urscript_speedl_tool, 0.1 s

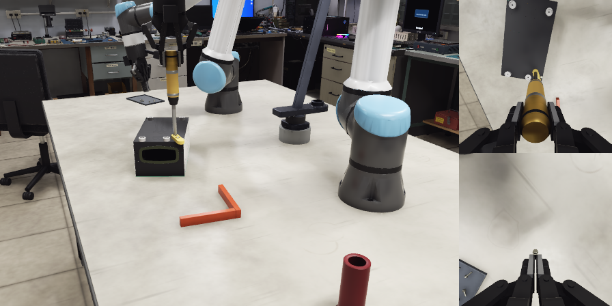R -314 360 1616, 21 98 -8, -27 -2 -96, 2. L -139 166 1062, 0 100 0, 98 0 20, 30. Camera 471, 0 36 93, 100 -1 0

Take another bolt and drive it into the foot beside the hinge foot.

speedl(in_tool([0.108, 0.203, -0.012, -0.06, 0.52, 0.04]), a=5) # right
rq_move(255) # right
speedl(in_tool([0.000, 0.000, 0.000, 0.00, 0.00, 0.00]), a=5) # left
rq_move(254) # left
